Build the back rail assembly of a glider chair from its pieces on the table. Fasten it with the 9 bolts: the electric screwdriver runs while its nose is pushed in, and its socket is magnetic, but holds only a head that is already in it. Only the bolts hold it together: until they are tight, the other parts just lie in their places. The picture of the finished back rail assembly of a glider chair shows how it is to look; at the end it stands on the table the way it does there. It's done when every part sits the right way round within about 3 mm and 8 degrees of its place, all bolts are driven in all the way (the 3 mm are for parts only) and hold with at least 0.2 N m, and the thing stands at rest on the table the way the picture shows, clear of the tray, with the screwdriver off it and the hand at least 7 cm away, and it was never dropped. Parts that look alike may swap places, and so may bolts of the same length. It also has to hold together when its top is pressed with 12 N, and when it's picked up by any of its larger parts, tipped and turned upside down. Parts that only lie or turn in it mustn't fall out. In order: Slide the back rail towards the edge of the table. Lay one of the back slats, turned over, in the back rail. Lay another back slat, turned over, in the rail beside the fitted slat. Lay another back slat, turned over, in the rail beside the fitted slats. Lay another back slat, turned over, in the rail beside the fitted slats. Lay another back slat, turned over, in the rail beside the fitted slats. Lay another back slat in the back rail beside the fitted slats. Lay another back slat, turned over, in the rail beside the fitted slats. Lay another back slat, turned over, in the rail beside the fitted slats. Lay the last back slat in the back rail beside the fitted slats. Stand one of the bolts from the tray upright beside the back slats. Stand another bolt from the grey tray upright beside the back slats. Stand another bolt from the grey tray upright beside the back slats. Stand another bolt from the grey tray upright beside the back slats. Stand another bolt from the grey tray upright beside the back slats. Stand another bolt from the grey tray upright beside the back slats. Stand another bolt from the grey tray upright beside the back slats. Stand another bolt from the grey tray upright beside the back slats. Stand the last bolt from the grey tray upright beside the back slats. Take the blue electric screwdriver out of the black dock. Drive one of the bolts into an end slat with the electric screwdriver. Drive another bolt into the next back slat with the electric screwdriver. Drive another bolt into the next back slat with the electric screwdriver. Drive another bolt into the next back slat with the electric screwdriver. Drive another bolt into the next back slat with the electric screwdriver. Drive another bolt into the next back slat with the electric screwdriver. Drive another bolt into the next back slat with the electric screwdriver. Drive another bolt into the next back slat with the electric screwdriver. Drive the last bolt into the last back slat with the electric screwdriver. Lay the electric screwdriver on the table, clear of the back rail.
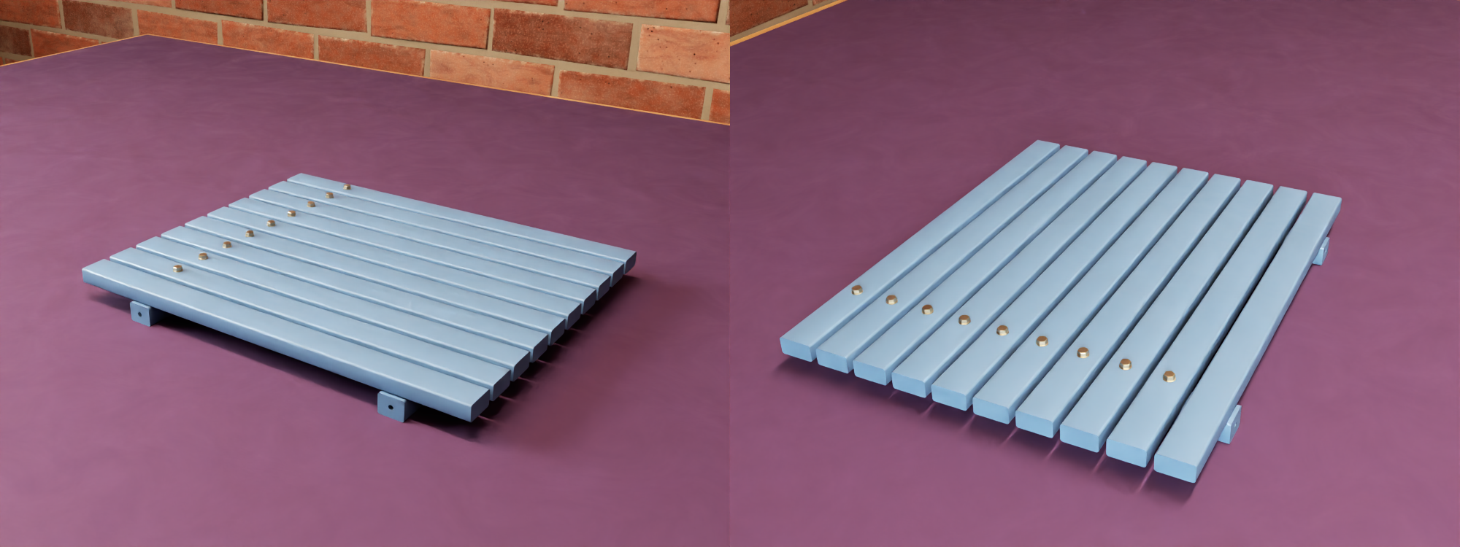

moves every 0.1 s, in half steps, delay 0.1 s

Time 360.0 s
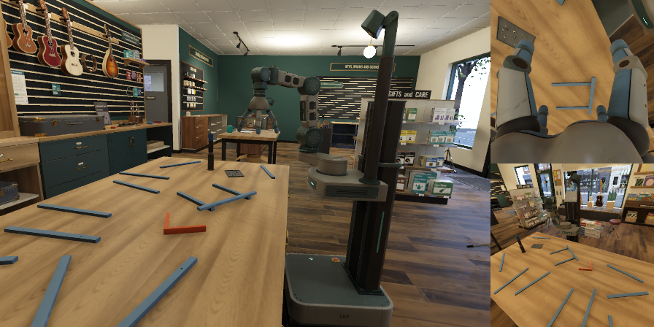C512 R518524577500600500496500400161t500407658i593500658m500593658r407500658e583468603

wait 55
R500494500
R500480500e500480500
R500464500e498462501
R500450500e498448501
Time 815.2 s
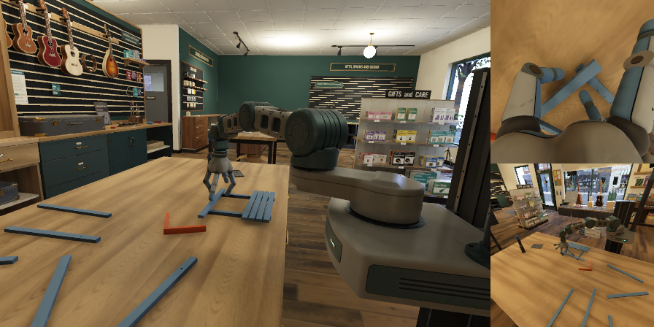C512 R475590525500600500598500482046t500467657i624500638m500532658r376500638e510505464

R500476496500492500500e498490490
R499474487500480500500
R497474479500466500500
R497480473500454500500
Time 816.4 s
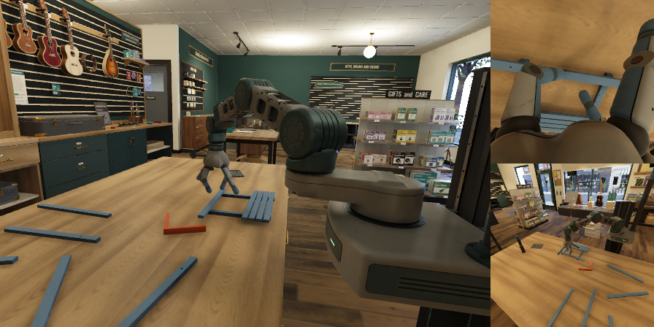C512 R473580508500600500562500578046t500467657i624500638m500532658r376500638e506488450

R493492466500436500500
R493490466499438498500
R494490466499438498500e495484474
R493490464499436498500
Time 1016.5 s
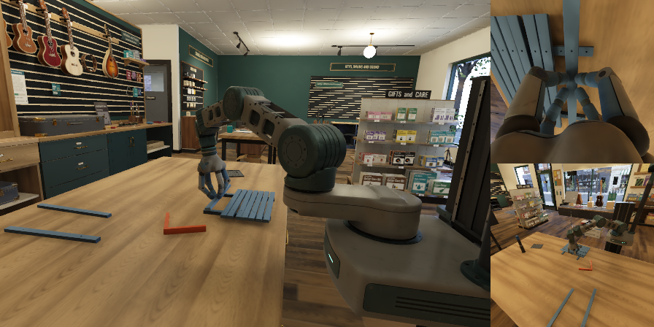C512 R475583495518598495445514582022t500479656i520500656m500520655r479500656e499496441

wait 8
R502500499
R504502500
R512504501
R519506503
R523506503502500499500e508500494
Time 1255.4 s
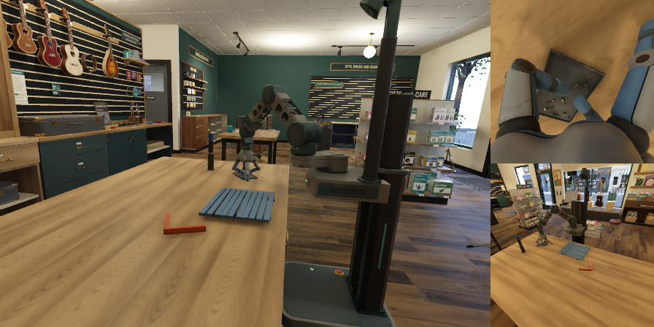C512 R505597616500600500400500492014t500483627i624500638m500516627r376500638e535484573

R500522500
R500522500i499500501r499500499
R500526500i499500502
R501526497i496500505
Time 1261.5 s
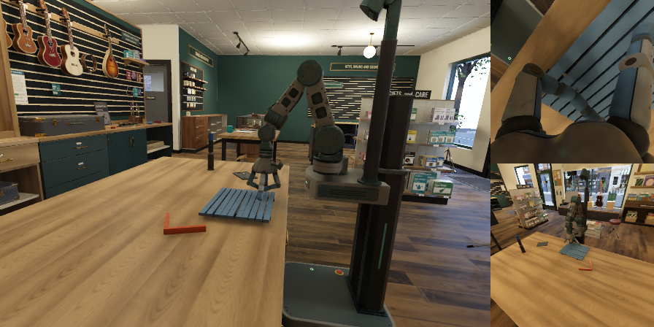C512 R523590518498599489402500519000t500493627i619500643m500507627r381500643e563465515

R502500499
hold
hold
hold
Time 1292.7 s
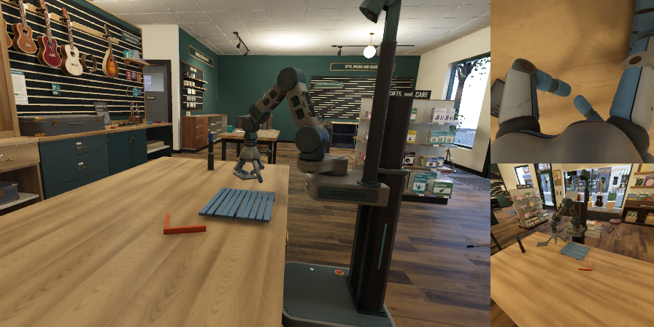C512 R508584574500600500412500453014t500484627i624500638m500517627r376500638e547469540

R482496597502464499500
R480498597501464502500
R482500597501464502500
R483500594501464502500
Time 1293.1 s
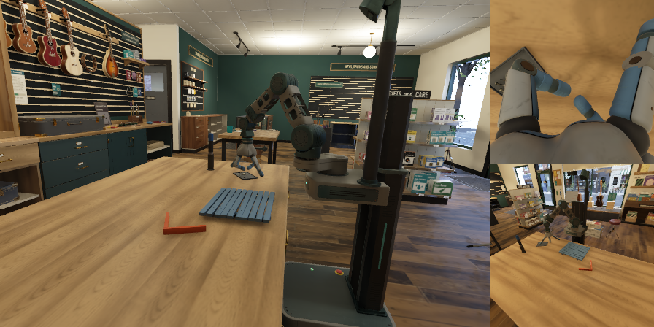C512 R504584594500600500427500431014t500484627i624500638m500517627r376500638e541473553

R484502596503464501500
R484502596502466499500
R484506589500468500500
R485514582501470502500
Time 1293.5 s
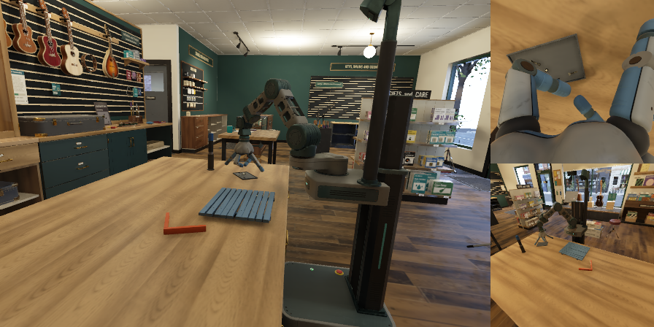C512 R501584614500600500448500415014t500484627i624500638m500517627r376500638e536478568

R487520573501474502500
R489524557501480502500
R492522538503486501500
R494516522503490501500
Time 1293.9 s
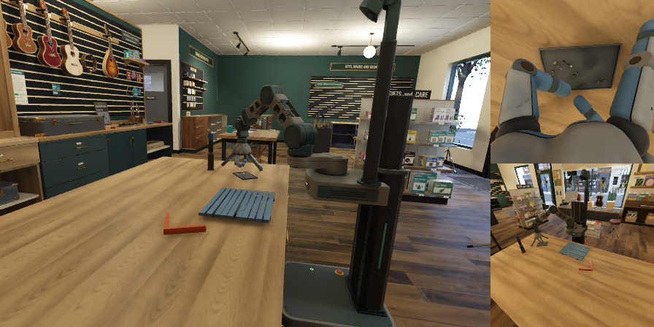C512 R498589627500600499462500407014t500484627i624500638m500517627r376500638e533484578

R497510512
hold
R500500500500500500500
hold
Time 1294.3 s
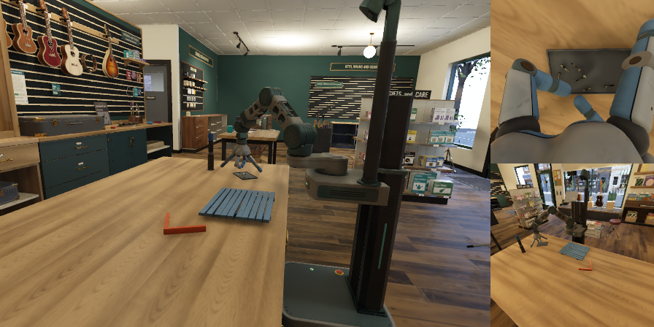C512 R498590628500600500464500407014t500484627i624500638m500517627r376500638e533485580

hold
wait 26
R502502499
R504506494
R507512491
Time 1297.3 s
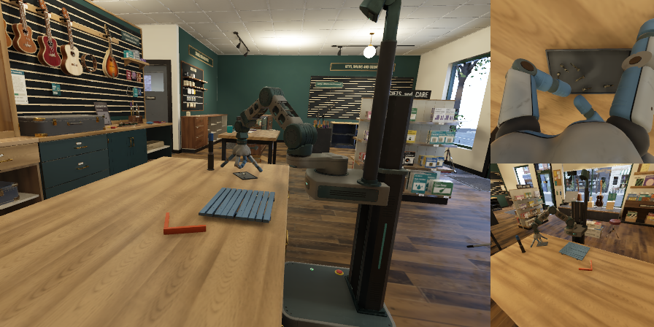C512 R498591628500600500464500407014t500484627i624500638m500517627r376500638e533485580

R510518487500502500500
R512524486
R509526490500502500500
R505524496
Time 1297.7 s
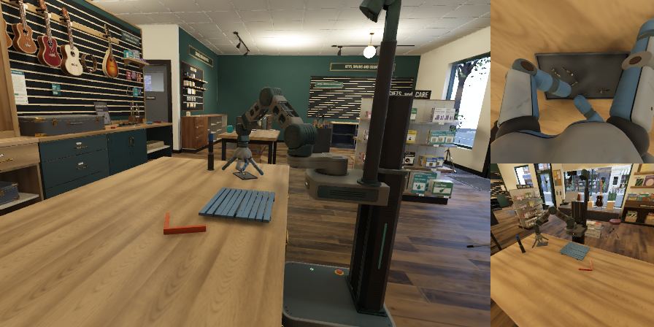C512 R500596625500600500463500407014t500484627i624500638m500517627r376500638e533486579

R501524497
R499524498
R500522500e498516501
R501522502i501500499
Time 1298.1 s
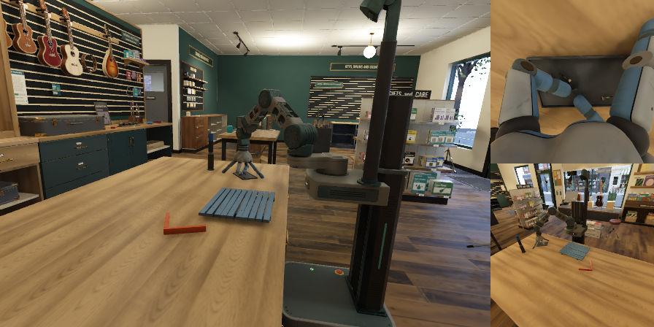C512 R500600625500600500463500407014t500484627i626500637m500517627r374500637e532488580

R502524499500500500500
R502524499r503500503
Ri497500503
Ri495500505r505500505
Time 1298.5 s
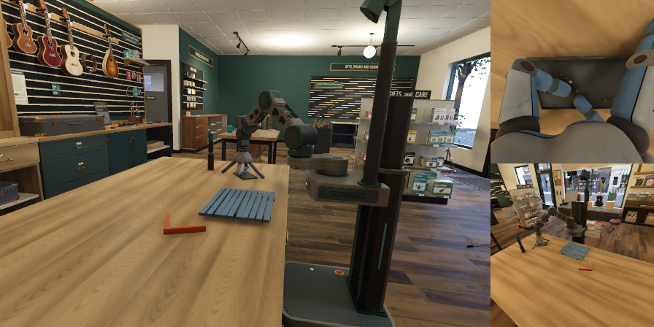C512 R500601625500600501463500407014t500484627i629500633m500517627r371500633e532489580

Ri494500506m500500501
R504518498i492500507r506500506
Ri491500508r507500507
Rr508500508
Rt500504501i494500506m500495501r506500506
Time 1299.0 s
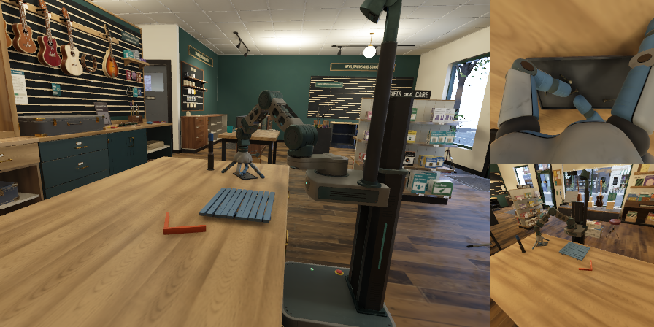C512 R500600625500600501463500407013t500484627i628500634m500516627r371500633e532489580

Ri495500505m500495500r505500505
Rt500505500i495500505m500495500
Rt500505500i495500505m500495500
Rt500505500m500495500
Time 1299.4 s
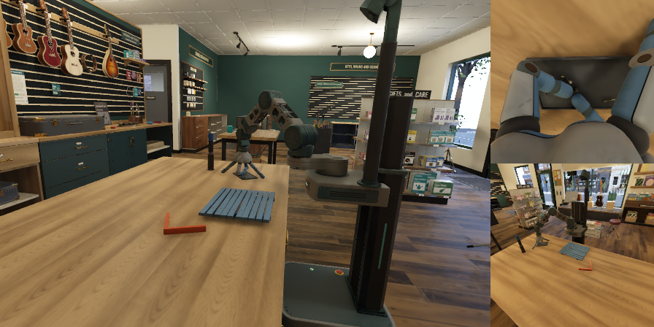C512 R500601625500600501463501407003t500489627i629500632m500511627r371500633e532489580

Rt500505500m500495500
Rt500501499i494500506m500499499
Rt500501499i492500508m500498498r507500507
hold
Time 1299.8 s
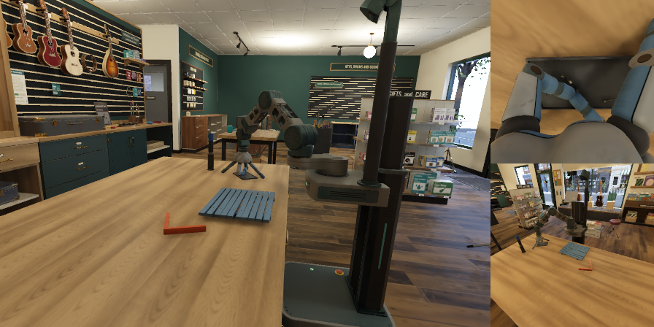C512 R500601625500600501463501407000t500493627i629500632m500507626r371500634e532489580

Rt500502499i493500507m500497498
Ri494500506
hold
hold
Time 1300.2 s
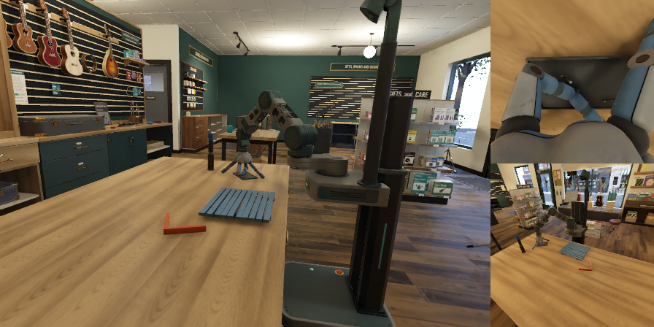C512 R500601625499600501463501407000t500493627i630500632m500507626r372500634e532489580

hold
Rt500502498r507500507
hold
hold
hold
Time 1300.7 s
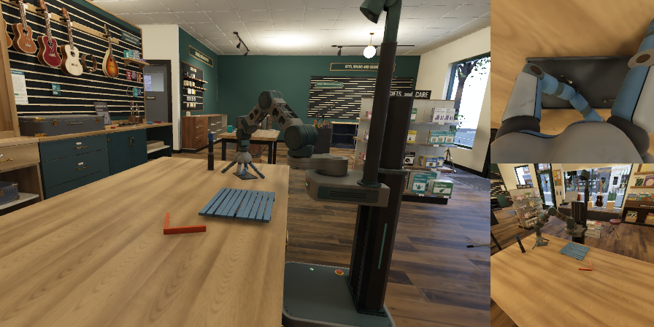C512 R500601625499600501463501407000t500493627i630500632m500507626r372500634e532489580

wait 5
R504516498t500501499m500498499
R504512498
R504502498
R504492498m500499499r507500507
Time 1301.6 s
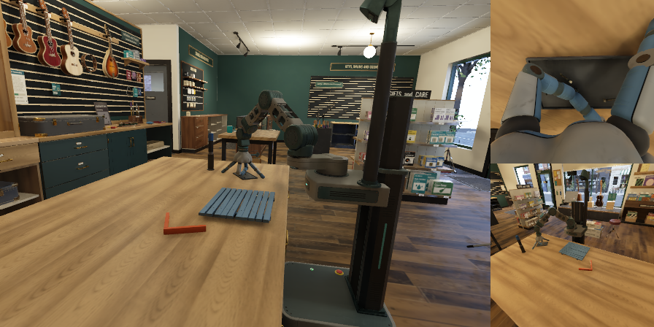C512 R500600625499600501463500407000t500493627i628500634m500507627r373500636e532488580

R503478497i494500506r507500507
R504464494500502500500i494500506r507500507
R507452480498508501500i494500506r505500504
R513446464497516499500t500500501i493500506
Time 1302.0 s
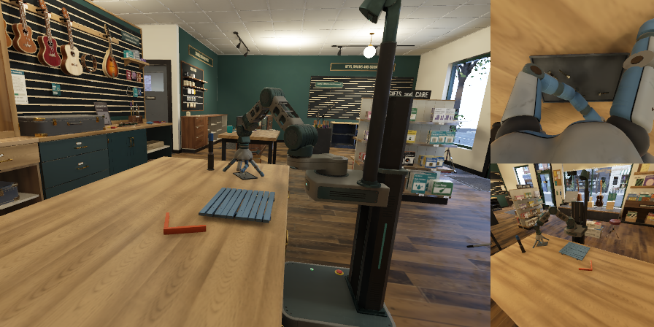C512 R501593623499600500460500408000t500493627i622500640m500507627r381500643e535484577

R520448444497522499500i497500503
R522456430497528499500r503500502
R525468420496532500500t500500499m500499499
R525482416496536500500t500501499i501500499
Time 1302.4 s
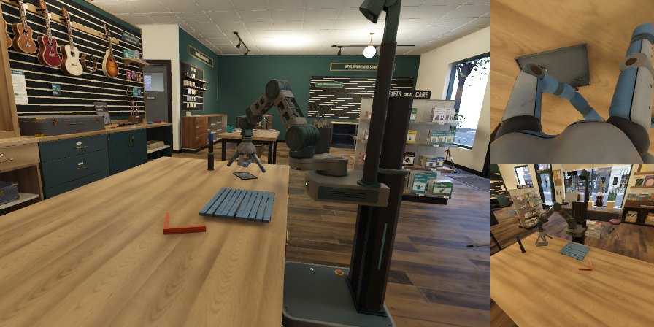C512 R506584609499600499443498418000t500493628i618500643m500507627r384500645e541475564

R528492412495536498500
R529500410495536498500
R529502410495536498500
R528500412495536498500
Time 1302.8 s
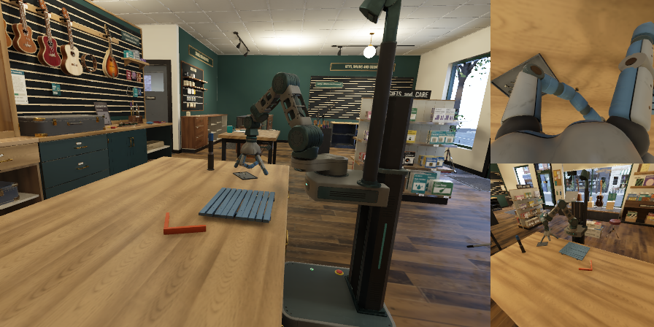C512 R512583590499600496423497437000t500493627i619500643m500507627r385500645e547470551

R528498412495536498500
R529500410495536498500
R529500410495536498500
R527498410495536498500
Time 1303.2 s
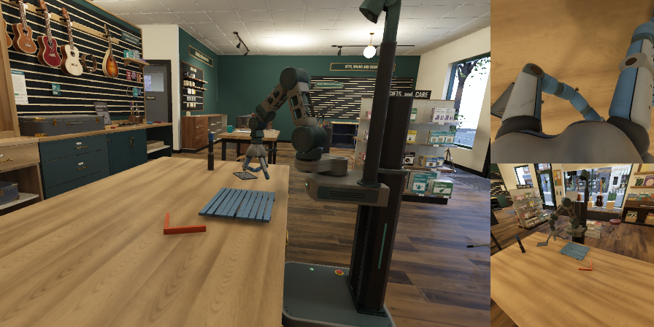C512 R518583571498600494408496460000t500493627i619500643m500507627r385500645e554466538

R528496412494536496500r499500500
R528498412494536496500
R528500412495536498500
R530502411495536498500r499500499e545500446
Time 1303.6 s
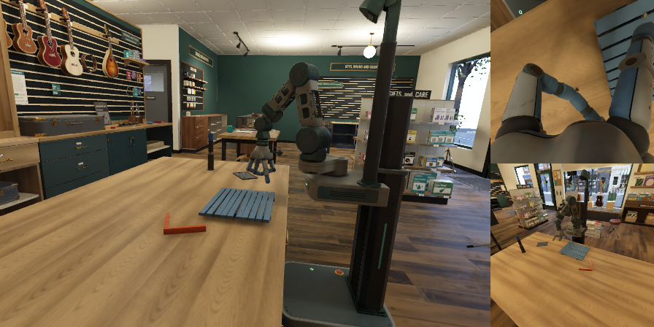C512 R524582552498600491401496487000t500493627i619500643m500507627r384500645e562464527

R531508413494534496500r497500497e545506453
R529516416494534496500
R523526432496528495500e529510477
R521530443497522497500e515512489
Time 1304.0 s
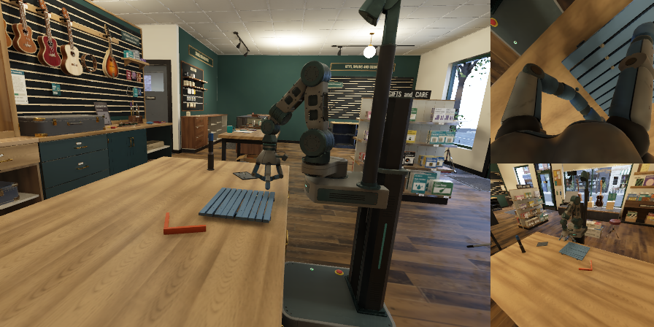C512 R530585534498599489401499511000t500493627i619500643m500507627r381500643e570465518

R513526464497514499500e509512501
R507520480497508499500e503508507
Re502506510
Re504502509
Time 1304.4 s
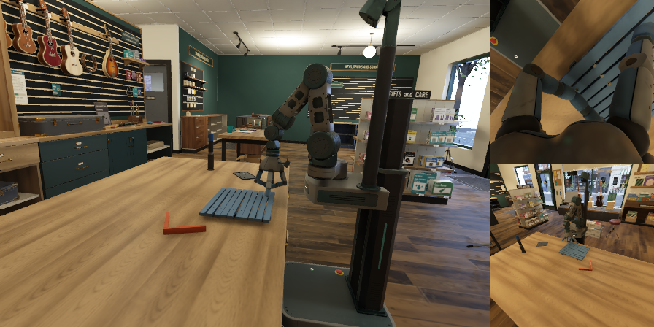C512 R532590528498599488402500519000t500493627i619500643m500507627r381500642e570467517

Re504500509
Re504500509
R500502500e504500509
Re504500509
hold
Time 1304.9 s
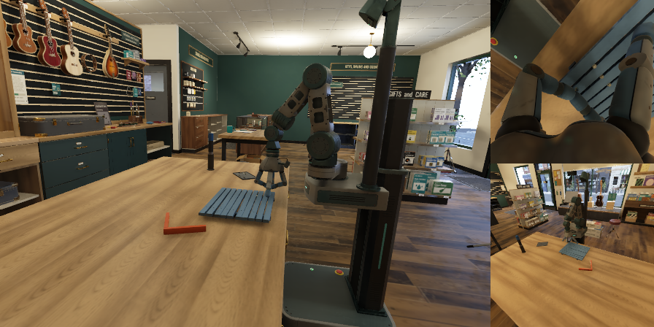C512 R532590529498599488402500519000t500493627i619500643m500507627r381500642e570467517

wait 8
R500506500
R498514501
R498518501
R498516501e494510502
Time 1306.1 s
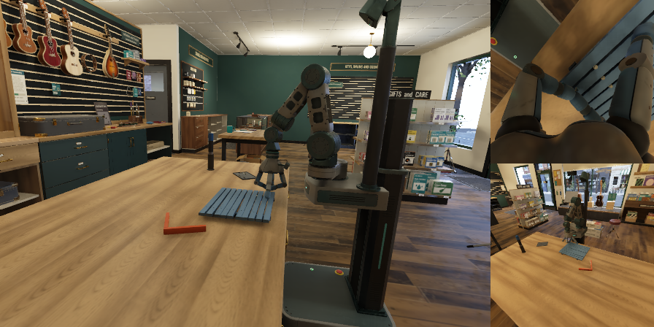C512 R532592529498599488402500518000t500493627i619500643m500507627r381500642e568468518

R499510498
R499506498
R498504501
hold
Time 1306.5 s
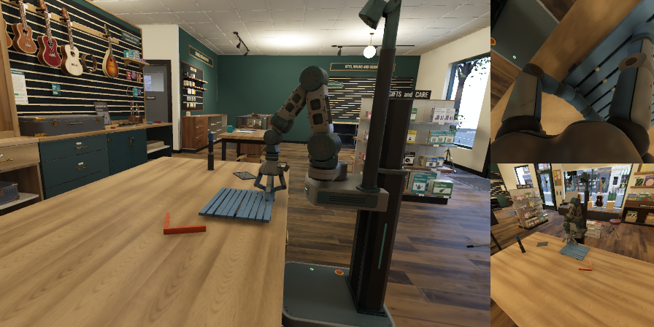C512 R531594529498599488402500519000t500493627i619500643m500507627r380500642e567469518

hold
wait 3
Rr499500499
Rm500499500r501500500
Rt500499500m500501500r501500500
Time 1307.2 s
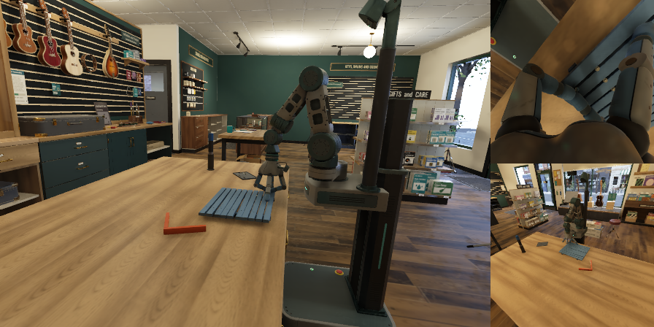C512 R531594529498599488402500519000t500493627i619500643m500507627r380500642e567469518

Rt500497500m500503500r501500501
Rt500495500m500505500r496500497
hold
Rt500497500m500503500r501500501
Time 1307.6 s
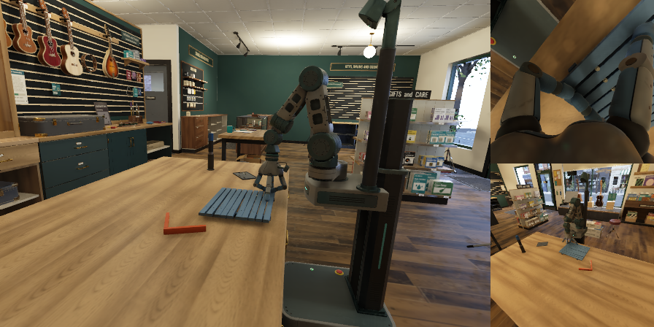C512 R531594529498599488402500519003t500489627i619500643m500511627r378500640e567469518

Ri502500498r501500501
Rt500499500i503500497r500500499
Ri503500497
Rt500496500m500504500r499500499
Ri502500498r498500499
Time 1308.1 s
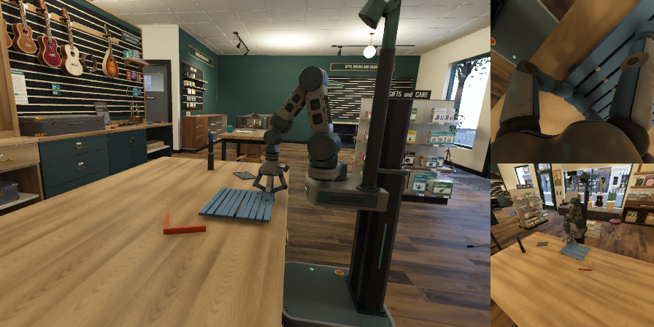C512 R531594529498599488402500519007t500487627i622500640m500513627r378500640e567469518

hold
Rr499500499
Ri501500499
R500494500503500501500
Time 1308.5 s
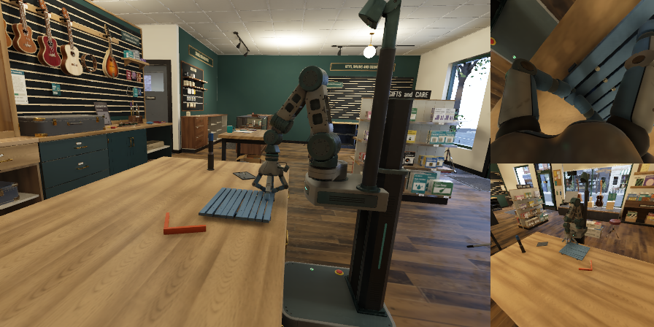C512 R531594529498599488402500518014t500484627i623500639m500516627r376500638e567469519

R501488502
R501472508508500499500
R502458514514500496500
R501458513516500496500e545500468
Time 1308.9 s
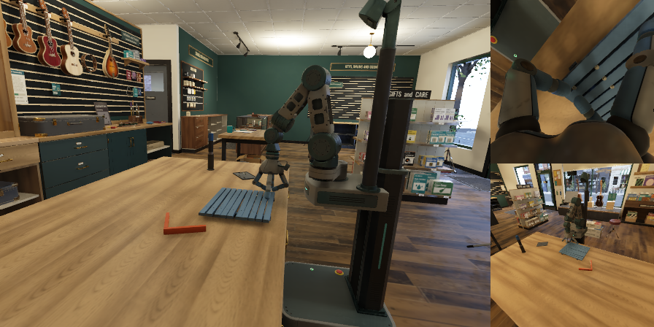C512 R531590530498600492402499518014t500484627i624500638m500516627r376500638e573468514

R501468508514500496500
R501482506510500498500
hold
hold
